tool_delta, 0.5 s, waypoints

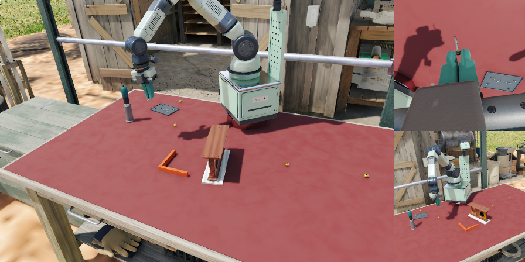R -246 531 1261, 11 99 2, -93 10 34, 6. Camera 760, -3 50 87, 100 7 0

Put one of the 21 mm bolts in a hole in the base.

R600394505504494565494
